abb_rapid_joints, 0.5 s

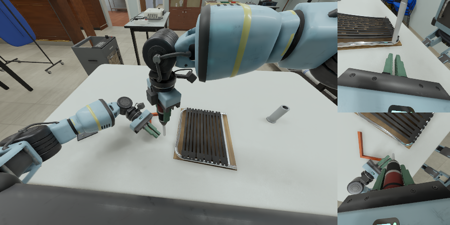R joints 139 6 -102 92 -67 78 134, 447 48 220, -2 4 -100, -79 -62 0, 37. L joints 84 36 -74 77 132 -77 84, 461 86 48, -45 -80 -40, -87 49 0, 8. Torso joints 388. Base. Head 5 50. Camera 199 7 527, 64 5 -76, 8 -100 0
T_ROB_R: MoveAbsJ [139.4,5.9,-102.5,92.1,-67.4,78.1,133.7], vmax, fine, tool0;
T_ROB_R: g_MoveTo 37.3;
T_ROB_L: MoveAbsJ [83.8,35.7,-74.0,77.0,132.4,-76.6,83.7], vmax, fine, tool0;
T_ROB_L: g_MoveTo 7.7;
Set_torso [387.9];
Set_base [0.0,0.0,0.0];
Set_head [4.9,49.7];

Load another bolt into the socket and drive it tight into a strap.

T_ROB_R: MoveAbsJ [141.5,24.6,-103.3,113.9,-70.4,77.2,124.1], vmax, fine, tool0;
T_ROB_R: g_MoveTo 25.1;
T_ROB_L: MoveAbsJ [84.7,47.5,-73.4,77.3,134.5,-82.7,78.7], vmax, fine, tool0;
T_ROB_L: g_MoveTo 8.9;
Set_torso [385.0];
Set_base [0.1,-0.2,0.0];
